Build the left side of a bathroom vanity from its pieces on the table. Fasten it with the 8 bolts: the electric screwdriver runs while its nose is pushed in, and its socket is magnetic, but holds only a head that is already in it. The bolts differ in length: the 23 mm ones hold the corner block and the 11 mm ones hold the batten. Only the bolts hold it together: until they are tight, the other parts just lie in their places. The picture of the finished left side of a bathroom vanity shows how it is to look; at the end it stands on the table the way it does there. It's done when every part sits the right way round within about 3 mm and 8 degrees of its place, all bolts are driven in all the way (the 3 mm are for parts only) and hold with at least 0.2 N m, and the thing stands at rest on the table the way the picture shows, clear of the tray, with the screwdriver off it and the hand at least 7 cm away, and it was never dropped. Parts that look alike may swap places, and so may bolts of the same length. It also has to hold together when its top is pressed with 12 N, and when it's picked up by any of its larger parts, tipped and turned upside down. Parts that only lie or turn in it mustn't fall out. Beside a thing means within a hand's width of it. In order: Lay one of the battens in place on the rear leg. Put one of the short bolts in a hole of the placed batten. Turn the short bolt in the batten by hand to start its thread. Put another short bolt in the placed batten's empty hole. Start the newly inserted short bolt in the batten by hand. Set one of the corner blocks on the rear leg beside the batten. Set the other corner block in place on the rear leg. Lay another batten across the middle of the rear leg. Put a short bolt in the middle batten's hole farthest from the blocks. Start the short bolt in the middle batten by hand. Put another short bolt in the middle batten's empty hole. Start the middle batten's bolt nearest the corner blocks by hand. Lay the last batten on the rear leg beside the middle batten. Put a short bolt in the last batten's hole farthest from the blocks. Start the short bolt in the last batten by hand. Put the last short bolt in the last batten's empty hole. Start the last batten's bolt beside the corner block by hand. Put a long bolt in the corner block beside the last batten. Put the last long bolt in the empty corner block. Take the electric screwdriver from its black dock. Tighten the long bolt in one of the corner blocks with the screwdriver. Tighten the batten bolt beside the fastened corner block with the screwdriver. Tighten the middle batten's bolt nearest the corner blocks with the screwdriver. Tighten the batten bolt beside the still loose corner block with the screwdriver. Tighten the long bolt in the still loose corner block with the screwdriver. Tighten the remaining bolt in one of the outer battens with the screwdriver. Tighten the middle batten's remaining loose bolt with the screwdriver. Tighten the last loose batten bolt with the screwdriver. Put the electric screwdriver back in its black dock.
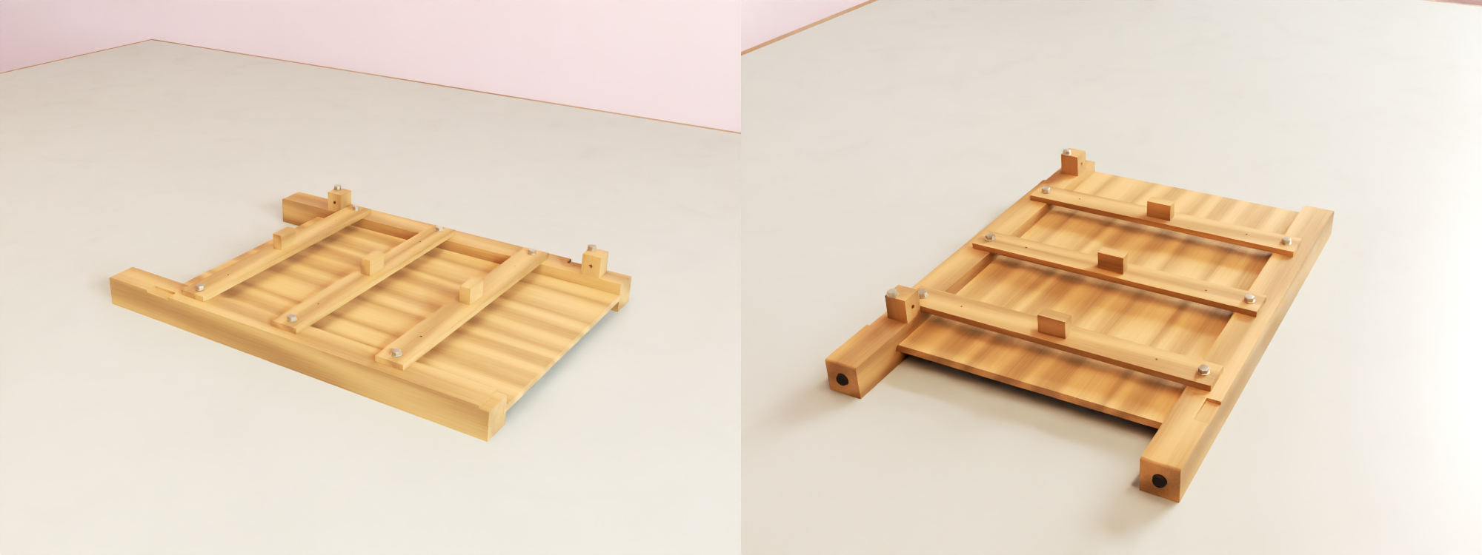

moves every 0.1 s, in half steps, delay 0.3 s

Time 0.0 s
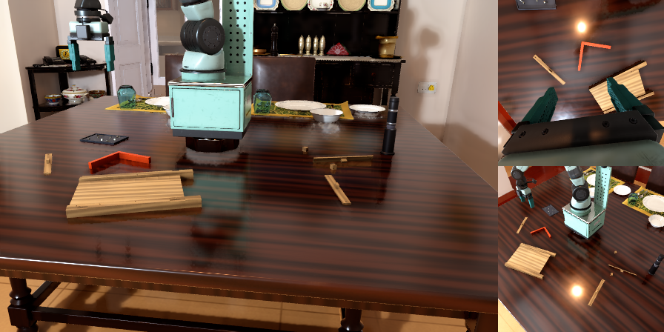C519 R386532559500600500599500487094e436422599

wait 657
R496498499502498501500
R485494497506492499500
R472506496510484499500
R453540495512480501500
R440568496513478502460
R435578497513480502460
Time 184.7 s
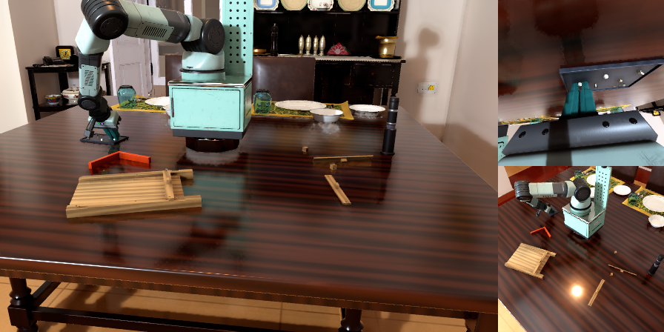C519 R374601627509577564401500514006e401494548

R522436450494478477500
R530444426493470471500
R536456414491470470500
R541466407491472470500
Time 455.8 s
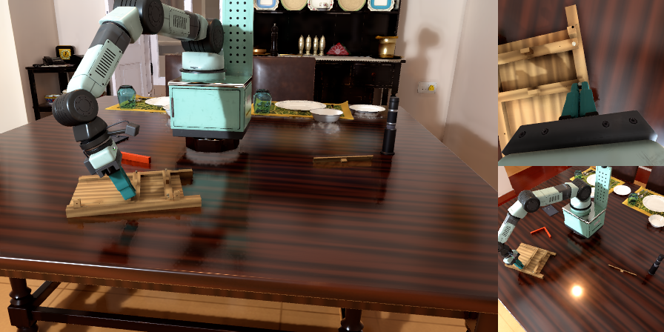C519 R430595477541591510523500403006e428493532

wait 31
R500502500
R500504500
hold
R500502500
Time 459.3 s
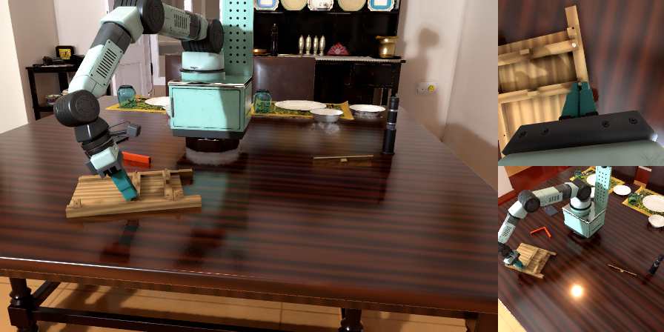C519 R430596477541591510523500403006e428493532

R500502500
R500502500
R500502500
R500502500
R500504500
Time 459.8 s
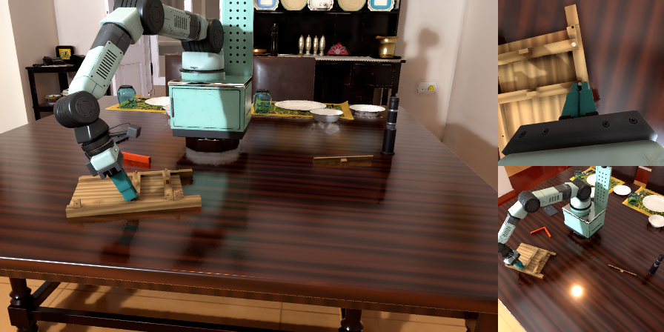C519 R430596477541591510523500403006e428493532

hold
R500502500
hold
R500502500
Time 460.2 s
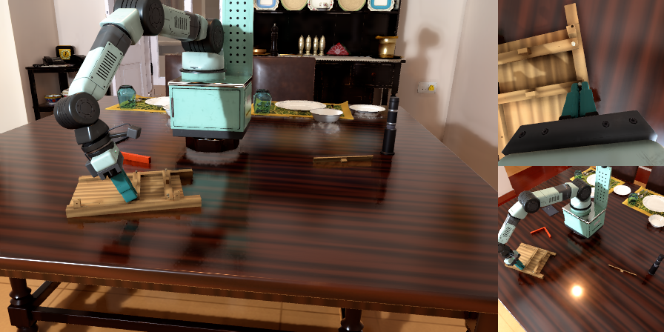C519 R430597477541591510523500403006e428494532

hold
R500500500
hold
hold
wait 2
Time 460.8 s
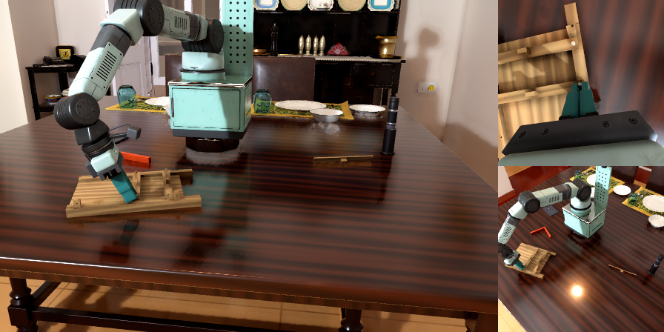C519 R430597477541591510523500403006e428494532

hold
hold
hold
hold
hold
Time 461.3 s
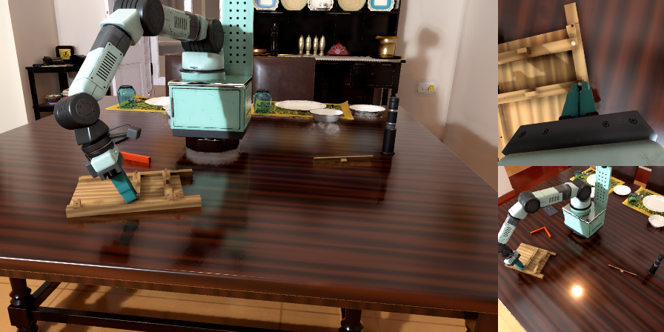C519 R430597477541591510523500403006e428494532

hold
hold
hold
hold
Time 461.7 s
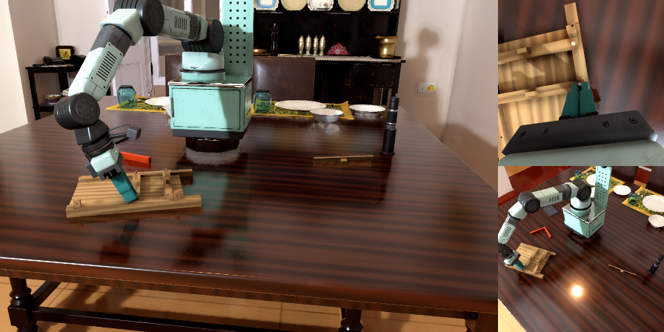C519 R430597477541591510523500403006e428494532

hold
hold
hold
hold
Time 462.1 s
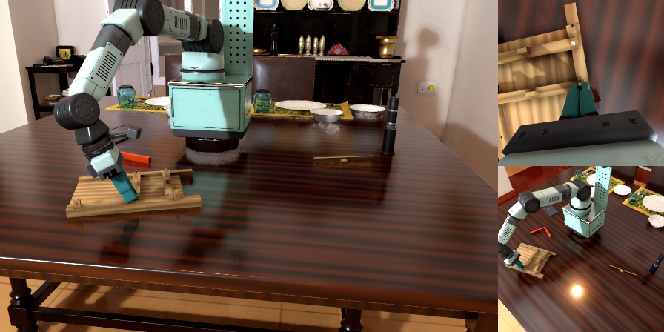C519 R430597477541591510523500403006e428494532

hold
hold
hold
hold
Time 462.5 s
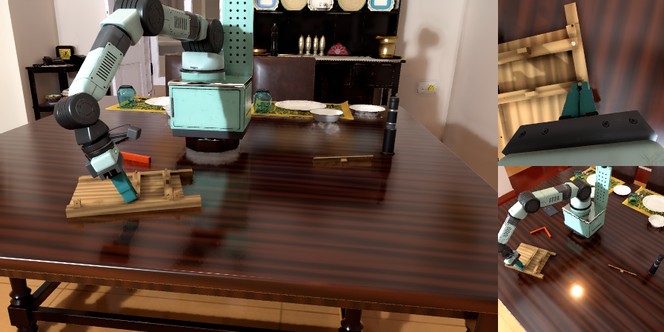C519 R430597477541591510523500403006e428494532

hold
hold
hold
hold
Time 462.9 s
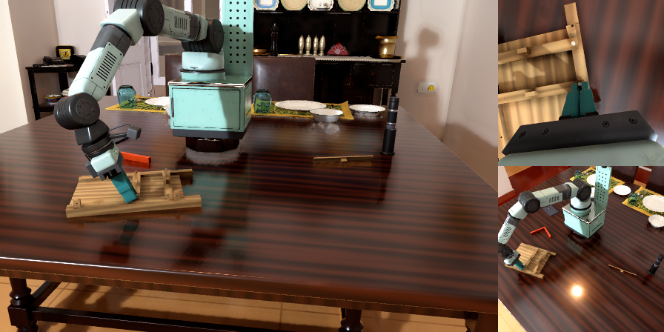C519 R430597477541591510523500403006e428494532

hold
hold
hold
hold
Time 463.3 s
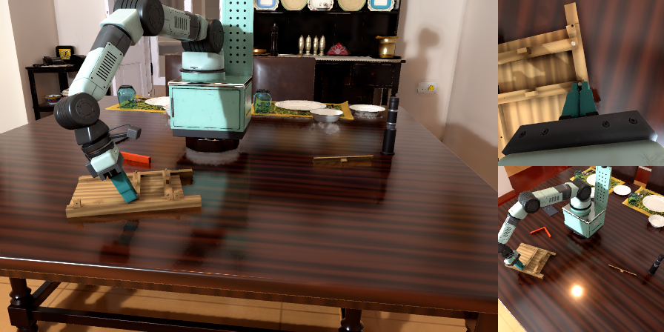C519 R430597477541591510523500403006e428494532

hold
hold
hold
hold
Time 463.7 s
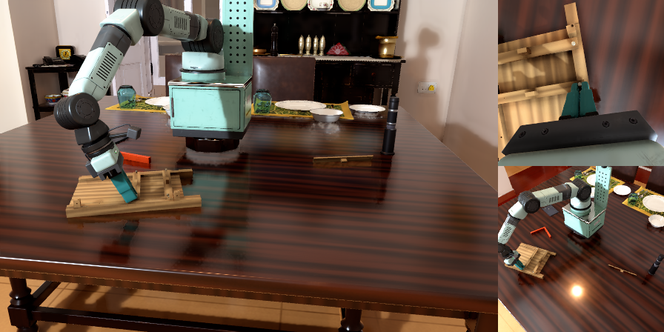C519 R430597477541591510523500403006e428494532

hold
hold
hold
hold
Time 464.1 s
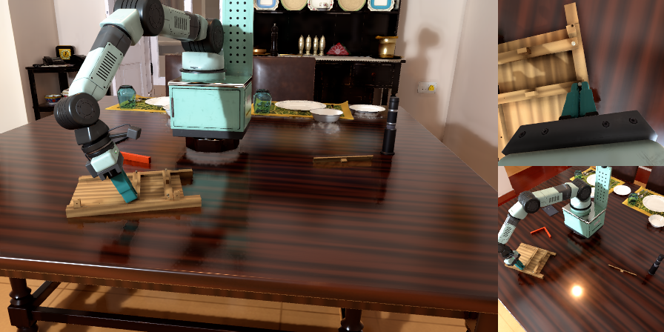C519 R430597477541591510523500403006e428494532

hold
hold
hold
hold
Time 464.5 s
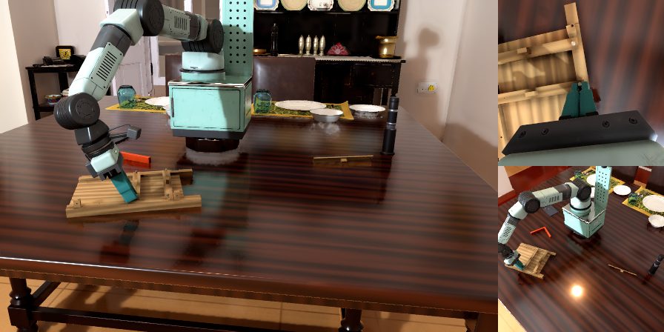C519 R430597477541591510523500403006e428494532

hold
hold
hold
hold
